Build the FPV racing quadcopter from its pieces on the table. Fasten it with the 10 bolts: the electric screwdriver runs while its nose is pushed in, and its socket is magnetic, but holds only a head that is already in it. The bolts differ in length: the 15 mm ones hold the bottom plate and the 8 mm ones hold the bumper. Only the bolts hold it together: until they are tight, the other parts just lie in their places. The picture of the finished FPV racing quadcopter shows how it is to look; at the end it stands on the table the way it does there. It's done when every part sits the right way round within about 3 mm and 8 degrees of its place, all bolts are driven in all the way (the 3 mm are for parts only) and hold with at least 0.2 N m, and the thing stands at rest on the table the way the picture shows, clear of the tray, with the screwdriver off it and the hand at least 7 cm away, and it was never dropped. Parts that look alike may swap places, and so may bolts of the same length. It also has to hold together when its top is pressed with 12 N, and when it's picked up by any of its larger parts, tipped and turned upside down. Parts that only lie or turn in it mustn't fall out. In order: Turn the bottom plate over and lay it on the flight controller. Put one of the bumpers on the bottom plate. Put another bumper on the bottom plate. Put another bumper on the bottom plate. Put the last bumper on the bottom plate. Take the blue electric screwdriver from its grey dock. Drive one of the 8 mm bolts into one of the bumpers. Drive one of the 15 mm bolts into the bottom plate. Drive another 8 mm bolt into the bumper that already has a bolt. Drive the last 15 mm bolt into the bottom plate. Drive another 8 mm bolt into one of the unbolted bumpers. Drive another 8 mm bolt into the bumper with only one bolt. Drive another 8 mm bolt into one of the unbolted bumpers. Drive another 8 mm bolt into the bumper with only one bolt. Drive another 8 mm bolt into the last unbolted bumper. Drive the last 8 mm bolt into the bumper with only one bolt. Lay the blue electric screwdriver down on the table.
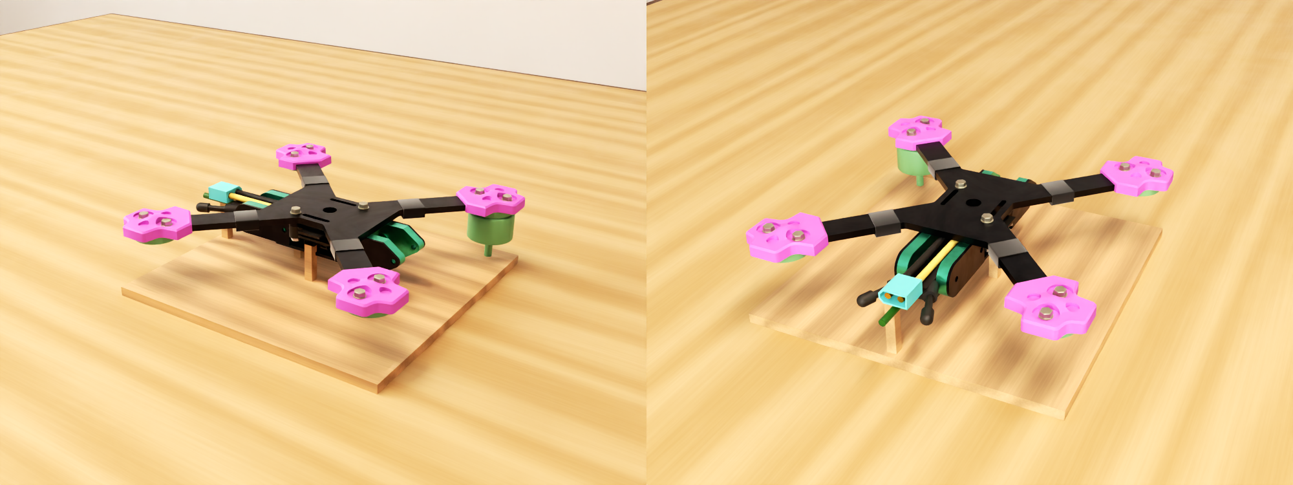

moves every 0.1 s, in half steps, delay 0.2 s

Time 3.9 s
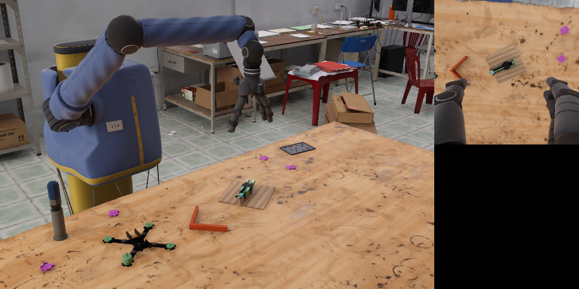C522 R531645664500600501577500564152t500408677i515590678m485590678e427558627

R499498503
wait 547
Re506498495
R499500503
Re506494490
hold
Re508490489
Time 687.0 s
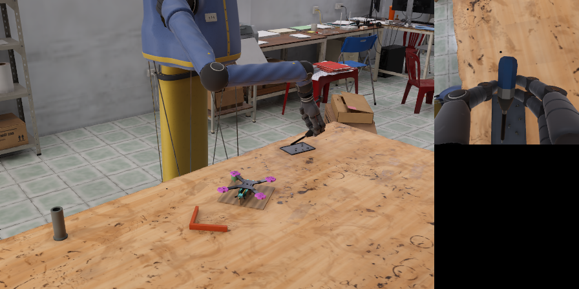C522 R620701791530593524543509410028t500474676i515524678m485524678e497617724

hold
hold
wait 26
R499492503
R498482501
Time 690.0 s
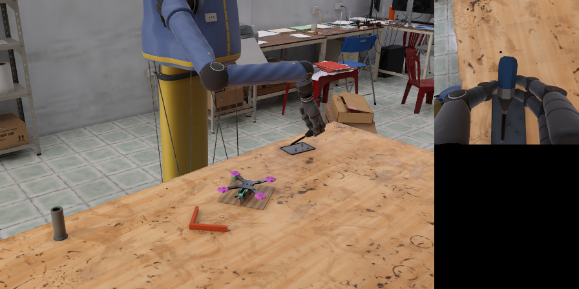C522 R620701791530593524543509410028t500474676i515524678m485524678e497617724

R496468497e495508503
R492454493e484526508
R488442488501502497500e473536509
R482428477502504490500e451540504
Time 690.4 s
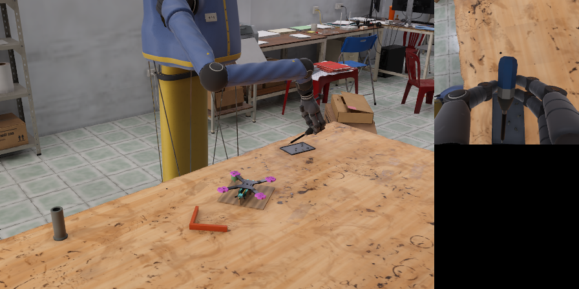C522 R619696790530592524543509410028t500474676i515524678m485524678e495618725

R476416469504506485500e434542501
R472408465505508482500e426546502
R469408464507508481500e427544504
R463412451507508481500
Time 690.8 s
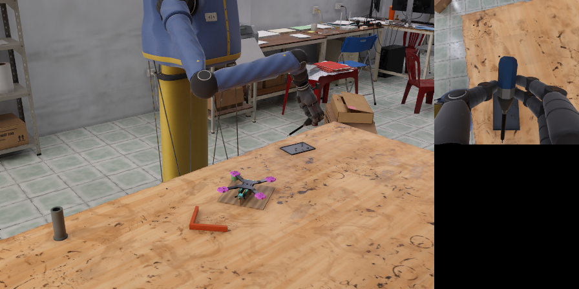C522 R615679784540588525540507409028t500474676i515524678m485524678e483627725

R458420440507508481500e403488469
R454436431505508482500m500480492
R452454428505508482500t500522492
R451472426507508481500
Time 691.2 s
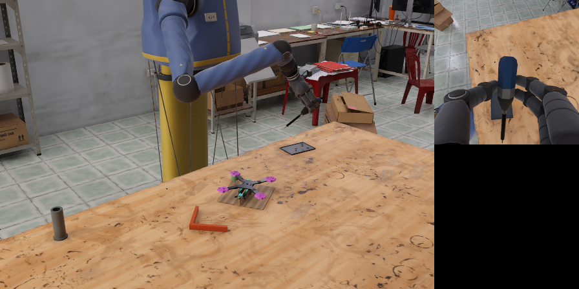C522 R605662770554580525535505407028t500474676i515524678m485524678e463628721

R449482422506508480500
R446488420506508480500t500523491m500481493
R443490419504510480500
R440494422504510480500
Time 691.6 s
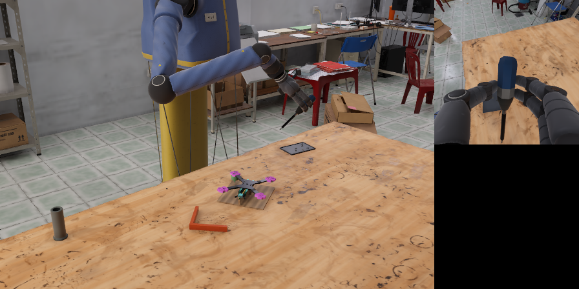C522 R594658753566571525530505405028t500474677i515524677m485524678e437629721

R439496423504508480500
R438496421503508479500e375486522
R438496417503510479500
R439498414503510479500
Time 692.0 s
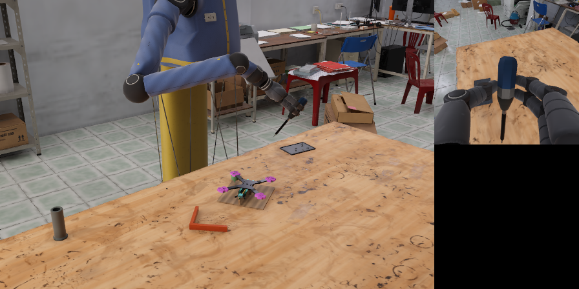C522 R583657737576561522525503403028t500474677i515524677m485524678e412627724

R440500413503510479500
R442502417501510479500
R445502422501510479500
R447502421502510481500e433482526
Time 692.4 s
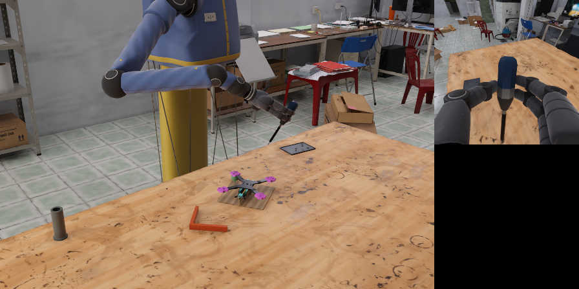C522 R569657717586547517519502402028t500474677i515524677m485524678e391624730

R446500420501510479500
R442500417501510479500
R439502420501510479500
R438500421501510479500
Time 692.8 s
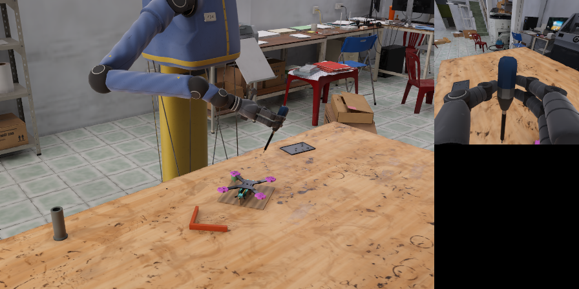C522 R559658701593536512513501401028t500474676i515524677m485524678e379621736

R439500423501510479500e464496522
R439500420499510480500
R442498417499510480500
R442500417499510480500
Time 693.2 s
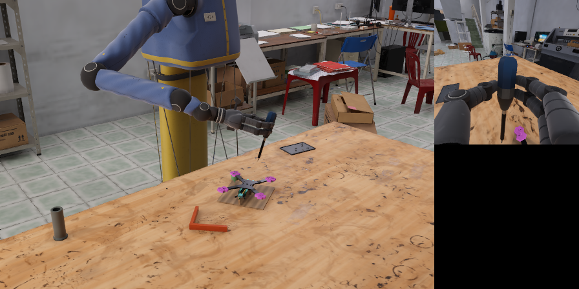C522 R546658684597522506507500400028t500474676i515524677m485524678e370619740

R444498416499510480500
R448502419499510480500e504526513
R455506429500510482500
R468520453500508487500
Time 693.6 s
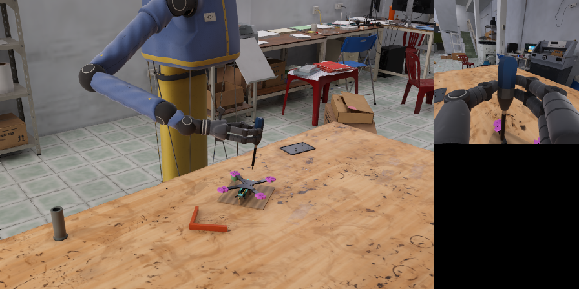C522 R534658665600508500500499400028t500474676i515524677m485524678e369623744

R482530477499506489500
R495530494
R500522500
R502510504
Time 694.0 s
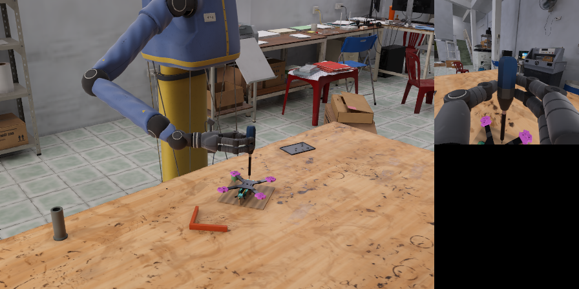C522 R529664658600500496496499400028t500474676i515524677m485524678e371629747

hold
hold
hold
hold
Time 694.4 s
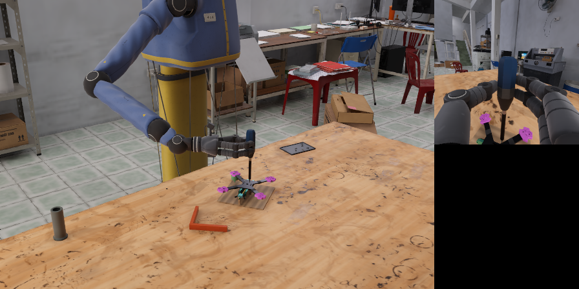C522 R529666658600500496496499400028t500474676i515524677m485524678e372630747

hold
hold
hold
hold
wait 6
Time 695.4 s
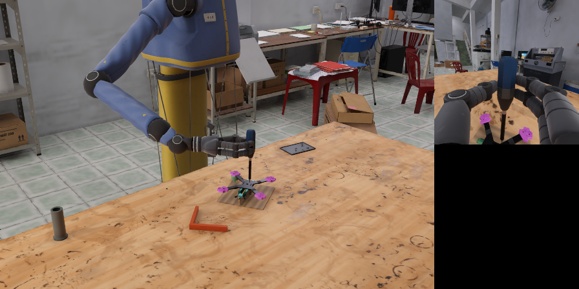C522 R529666658600500496496500400028t500474676i515524677m485524678e372630747

hold
hold
hold
hold
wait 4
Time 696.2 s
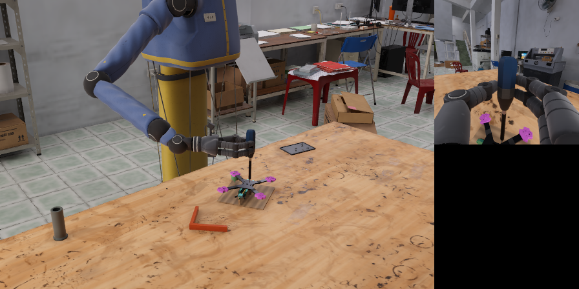C522 R529666658600500496496500400028t500474676i515524677m485524678e372630747

hold
hold
hold
hold
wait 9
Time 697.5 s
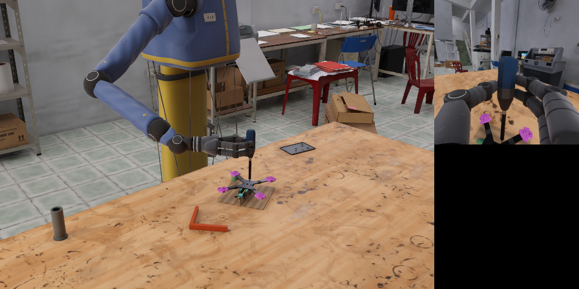C522 R529666658600500496496500400028t500474676i515524677m485524678e372630747

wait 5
R502502504
R502508504
R502510504
R500508504
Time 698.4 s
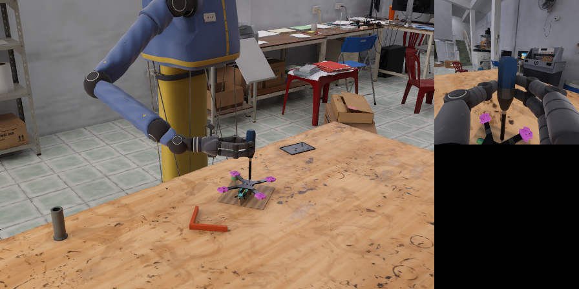C522 R529668658600500496496500400028t500474676i515524677m485524678e373631747

R501504506
R500502504
hold
hold
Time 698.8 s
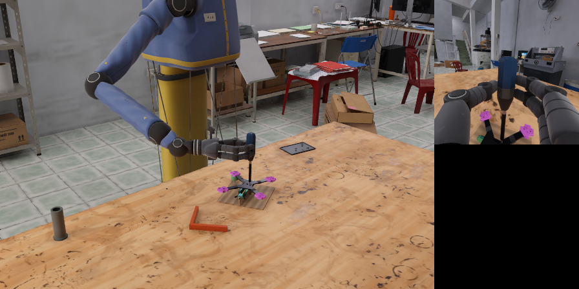C522 R529670658600500496496500400028t500474676i515524677m485524678e373632747

hold
hold
hold
hold
hold
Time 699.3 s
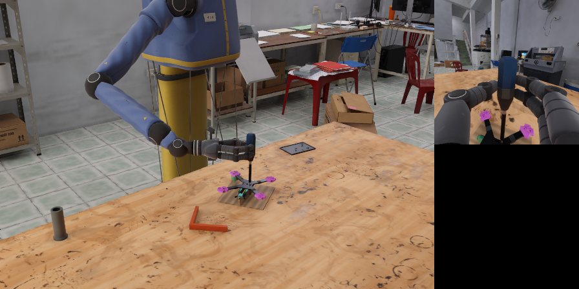C522 R529670658600500496496500400028t500474676i515524677m485524678e373632747

Rm500482494
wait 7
Rt500524491
hold
hold
hold
hold
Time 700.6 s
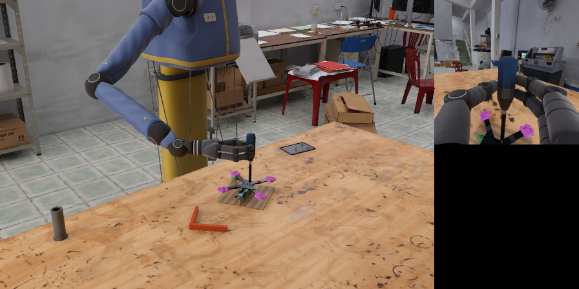C522 R529670658600500496496500400028t500474677i515524677m485524678e373632747

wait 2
R502496504
hold
R501498502
R498500501
R499500503
R499500503
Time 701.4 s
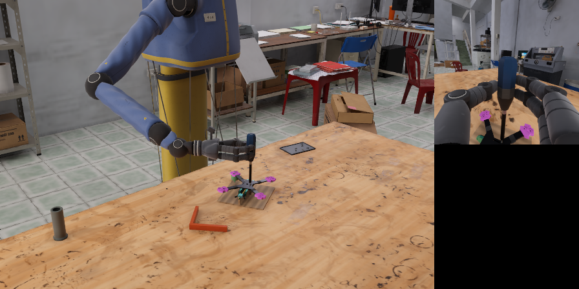C522 R529670658600500496496500400028t500474677i515524677m485524678e374632747

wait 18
R500498504
R500496504
R499494503
R499494503
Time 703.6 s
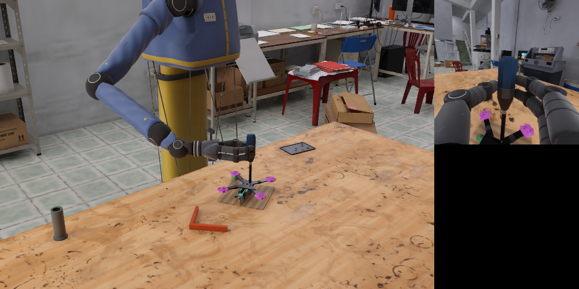C522 R529670658600500496496499400028t500474677i515524677m485524678e374632747

R498496505
hold
R499498503
R501500502
